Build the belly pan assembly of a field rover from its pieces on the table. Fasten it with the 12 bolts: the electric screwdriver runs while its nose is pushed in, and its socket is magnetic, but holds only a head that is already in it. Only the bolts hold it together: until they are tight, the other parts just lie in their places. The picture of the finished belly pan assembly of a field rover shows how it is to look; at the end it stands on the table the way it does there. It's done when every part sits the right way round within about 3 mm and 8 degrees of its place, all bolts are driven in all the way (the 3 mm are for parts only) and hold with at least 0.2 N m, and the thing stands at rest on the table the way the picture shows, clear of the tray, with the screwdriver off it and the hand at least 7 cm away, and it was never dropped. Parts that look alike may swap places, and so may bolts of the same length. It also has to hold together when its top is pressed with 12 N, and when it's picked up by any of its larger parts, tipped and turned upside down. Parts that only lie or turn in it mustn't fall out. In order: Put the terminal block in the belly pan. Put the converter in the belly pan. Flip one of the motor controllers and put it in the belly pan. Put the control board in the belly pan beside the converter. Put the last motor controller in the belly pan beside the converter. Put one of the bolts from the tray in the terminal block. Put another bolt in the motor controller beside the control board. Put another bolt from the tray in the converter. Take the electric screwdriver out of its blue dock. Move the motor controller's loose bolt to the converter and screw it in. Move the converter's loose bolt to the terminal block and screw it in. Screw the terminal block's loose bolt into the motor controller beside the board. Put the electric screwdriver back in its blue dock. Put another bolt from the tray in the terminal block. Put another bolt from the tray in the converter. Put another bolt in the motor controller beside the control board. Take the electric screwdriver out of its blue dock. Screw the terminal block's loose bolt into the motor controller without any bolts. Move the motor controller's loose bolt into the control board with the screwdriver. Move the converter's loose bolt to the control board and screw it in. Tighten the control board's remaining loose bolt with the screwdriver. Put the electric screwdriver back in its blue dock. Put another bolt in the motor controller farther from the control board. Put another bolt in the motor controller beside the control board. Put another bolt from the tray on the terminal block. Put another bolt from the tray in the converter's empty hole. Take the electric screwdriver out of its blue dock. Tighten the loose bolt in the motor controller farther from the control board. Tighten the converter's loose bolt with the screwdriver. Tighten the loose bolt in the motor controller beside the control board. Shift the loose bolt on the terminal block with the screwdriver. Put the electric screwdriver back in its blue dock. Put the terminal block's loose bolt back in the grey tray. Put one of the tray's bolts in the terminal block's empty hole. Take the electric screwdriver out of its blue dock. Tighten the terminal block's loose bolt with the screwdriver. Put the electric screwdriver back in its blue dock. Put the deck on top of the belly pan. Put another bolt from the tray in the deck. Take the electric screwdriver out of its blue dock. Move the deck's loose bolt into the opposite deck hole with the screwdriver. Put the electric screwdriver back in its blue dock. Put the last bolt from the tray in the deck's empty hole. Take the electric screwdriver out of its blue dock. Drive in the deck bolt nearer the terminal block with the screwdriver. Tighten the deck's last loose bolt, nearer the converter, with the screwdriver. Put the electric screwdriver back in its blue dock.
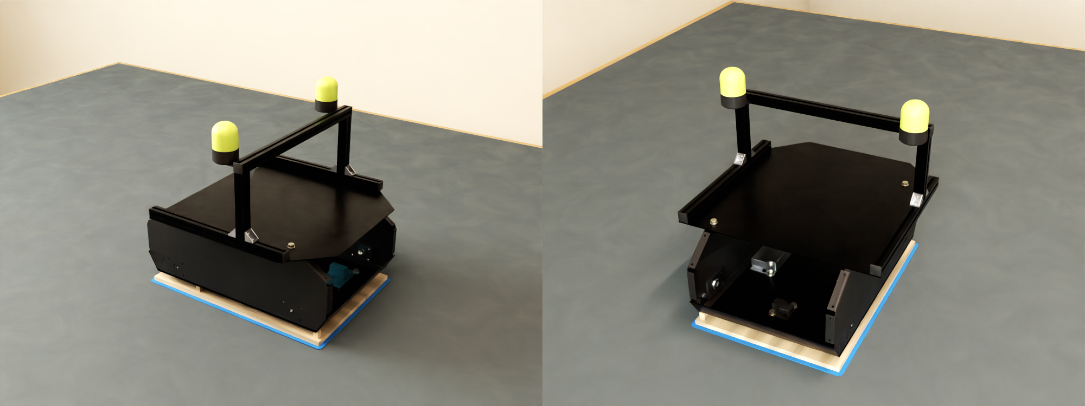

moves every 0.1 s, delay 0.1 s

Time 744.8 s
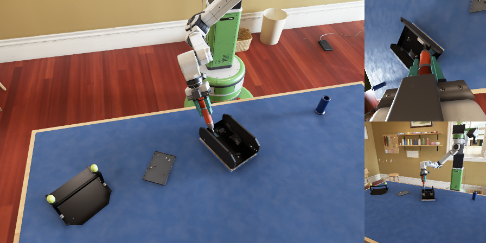C548 R529728463535582455409542506030e521693573

hold
hold
hold
hold
R500501500
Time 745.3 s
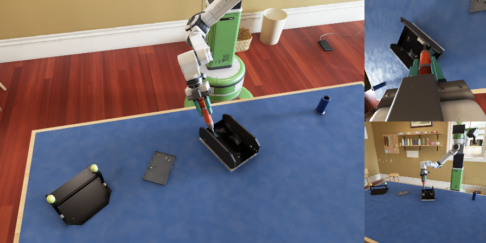C548 R529728463535582455409542506030e521693573

R498501500501499498500
R497502499501497498500
R497501497501494499500
R497501497500492501500
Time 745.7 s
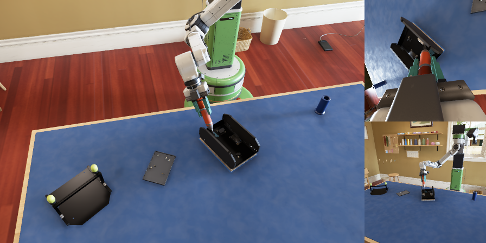C548 R528728462538581456410544503030e521692573

R498500497499489503500
R498500498498488504500
R499500498497488505500
R500500499496489506500e494493498
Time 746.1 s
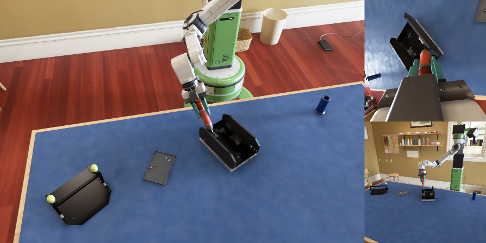C548 R527728461542581460409539485030e518688569

R501500499496490506500
R500500499498493504500
R500500499499496502500
R500501500500499501500
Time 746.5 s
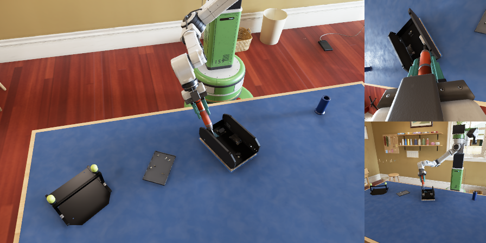C548 R527728460542582460410533474030e516686569

hold
hold
R501500500501500501500
hold
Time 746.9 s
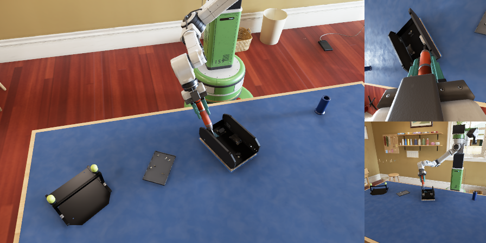C548 R527728461542582460409533474030e516686569

R500501500
R500501500500499501500
R499501501498496502500
R499502501496492503500
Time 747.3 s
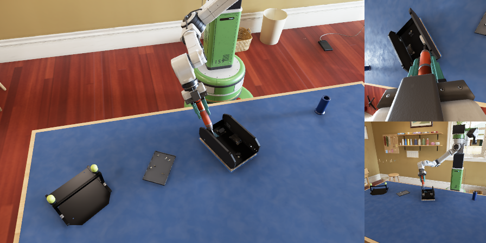C548 R527728461542582460410532471030e516687569

R498502502494491503500
R499502502494491504500
R500501501496490506500
R501499499497490507500
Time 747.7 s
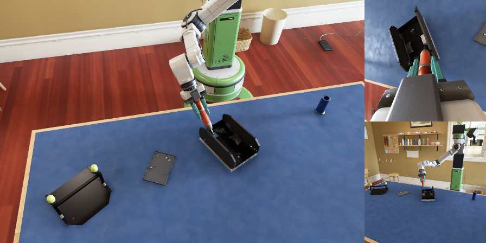C548 R527729461543580458413525458030e517687570

R501499499498490507500
R502499499498492507500
R501500499499495504500
hold
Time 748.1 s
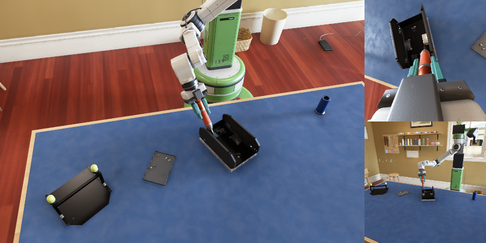C548 R527728461541582460417515446030e515686569

hold
hold
hold
hold
hold
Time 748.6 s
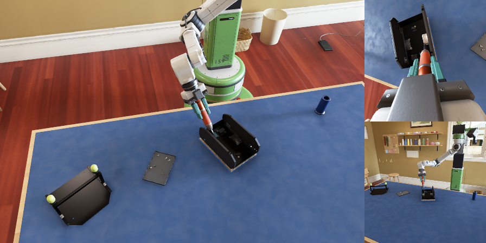C548 R527728461542582460418515445030e515685569

R501501500502503499500
R500502501507513494500e501501500
R499502501511523488500
R499503502514528485500
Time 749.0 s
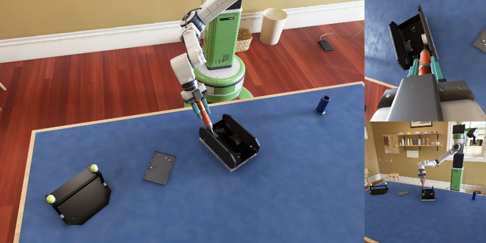C548 R527729461542581459412527462030e516686570

R499502501515529485500
R500501500516529486500e505505498
R501500499517529487500
R501500499517529488500
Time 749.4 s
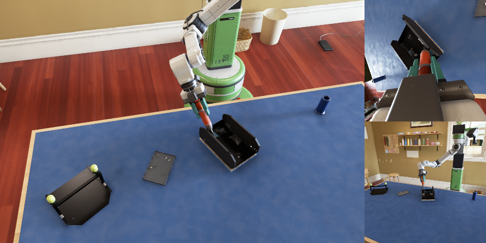C548 R527729461543581459414550508030e519689569

R501500499516527489500
R501500500510517494500
Re498498499
R500501500
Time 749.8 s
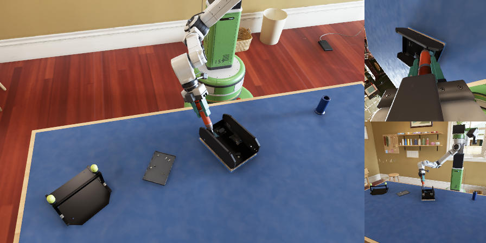C548 R527728461541582460425556536030e520691568

hold
hold
hold
hold
R501499499501497504500
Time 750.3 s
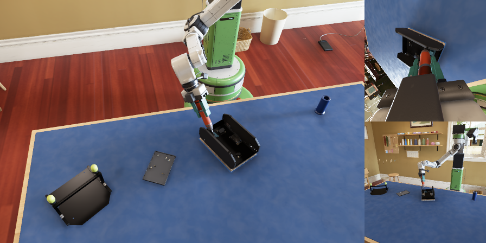C548 R527728461541582460425556536030e520690568

R503495497501493507500
R505492495502491510500
R507490494503490512500
R509489492504490512500
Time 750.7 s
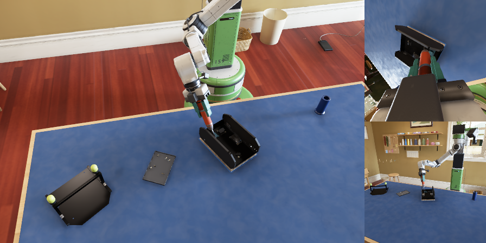C548 R529727460537586464418548530030e518687565

R511488489505489513500
R513488488507489513500
R514487487508489513500
R515486484509492513500
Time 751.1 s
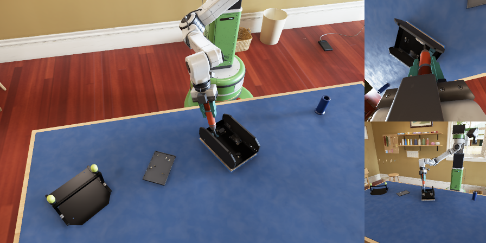C548 R534722455523595479405527518030e514676550

R516485480511497513500
R516487480511500512500e508472453
R514491483509500510500
R510495489506500507500
